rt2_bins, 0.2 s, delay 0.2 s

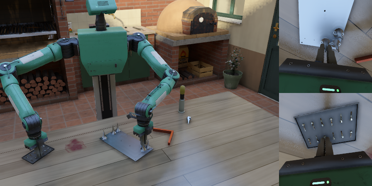R 578 -442 775, 0 0 -100, -69 73 0, 2. L 692 123 826, -2 -1 -100, -54 84 0, 8. Base. Camera 1768 -149 1637, -88 21 -42, 24 97 -2

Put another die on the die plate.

0 128 128 128 128 128 128 255 128 128 127 128 128 128 255 128 128 128
